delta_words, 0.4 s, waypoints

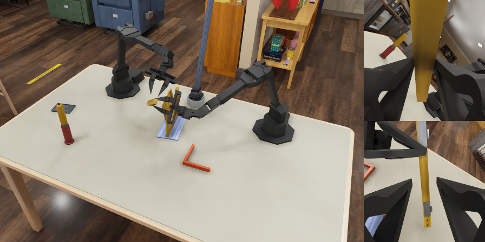R -119 805 1234, -29 59 -75, -91 -41 3, 34. L -117 814 1170, -96 -13 24, 25 -73 64, 25. Camera 1843, 0 62 79, 100 0 0

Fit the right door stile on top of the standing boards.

R right 1 near 1 tipaway 0 close 7 L right 0 tipaway 0 close 5
